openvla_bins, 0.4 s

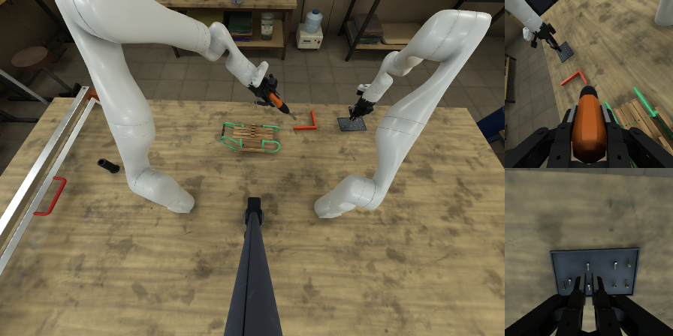R 573 -287 948, 0 40 92, 100 0 0, 8. L 93 -302 737, 68 31 66, -42 91 1, 33. Camera 803, 0 -41 -91

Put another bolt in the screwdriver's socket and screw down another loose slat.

128 133 137 127 127 126 27 128 128 128 128 128 128 69
